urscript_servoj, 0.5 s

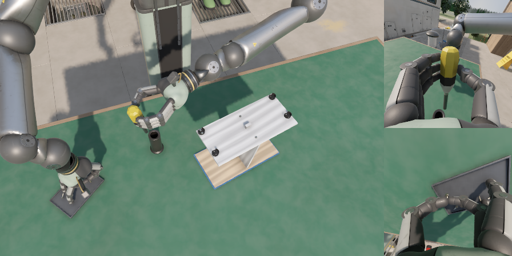R joints 30 45 -30 63 -80 -33 155, 496 -437 789, -2 7 -100, 32 -95 -7, 0, tips 0 -8 129, 23 78 145, 0 5 131, -23 78 145. L joints 45 22 -89 100 5 -6 145, 461 -229 1025, 29 -95 -14, -94 -31 14, 27, tips 0 24 144, 23 -20 146, 0 -20 146, -23 -20 147. Torso joints 842. Base. Camera 863 -233 1634, -46 18 -87, 33 94 2
servoj([0.5291, 0.7932, -0.5304, 1.1045, -1.4012, -0.5783, 2.7114]) # right
rq_move(255) # right
set_thumb([0.000, -0.008, 0.129]) # right
set_index([0.023, 0.078, 0.145]) # right
set_middle([0.000, 0.005, 0.131]) # right
set_ring([-0.023, 0.078, 0.145]) # right
servoj([0.7864, 0.3868, -1.5468, 1.7537, 0.0836, -0.1078, 2.5285]) # left
rq_move(201) # left
set_thumb([0.000, 0.024, 0.144]) # left
set_index([0.023, -0.020, 0.146]) # left
set_middle([0.000, -0.020, 0.146]) # left
set_ring([-0.023, -0.020, 0.147]) # left
set_torso([0.842])
set_base([0.000, 0.000, 0.0000])

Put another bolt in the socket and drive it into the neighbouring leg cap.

servoj([0.4910, 0.8186, -0.4927, 1.1523, -1.3848, -0.5101, 2.6620]) # right
set_thumb([0.000, -0.005, 0.126]) # right
set_middle([0.000, -0.001, 0.126]) # right
servoj([0.7867, 0.3873, -1.5467, 1.7556, 0.0836, -0.1089, 2.5288]) # left
rq_move(231) # left
set_thumb([0.000, -0.001, 0.134]) # left
set_index([0.023, -0.006, 0.141]) # left
set_middle([0.000, -0.008, 0.142]) # left
set_ring([-0.023, -0.006, 0.142]) # left
